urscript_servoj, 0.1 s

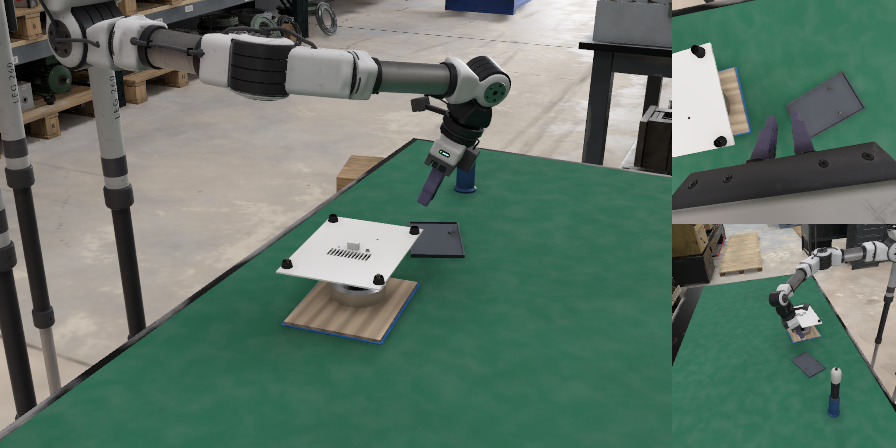R joints 10 89 -99 61 -70 98 -135, 766 214 123, -39 -4 -92, -10 100 0, 20. Torso joints 673. Base. Camera 1265 -1066 670, -43 81 -40, 89 46 -1
servoj([0.1828, 1.5532, -1.7357, 1.0722, -1.2250, 1.7021, -2.3574])
rq_move(208)
set_torso([0.673])
set_base([0.000, 0.000, 0.0000])

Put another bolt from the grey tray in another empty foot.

servoj([0.1095, 1.5534, -1.7641, 1.1433, -1.3734, 1.5872, -2.5648])
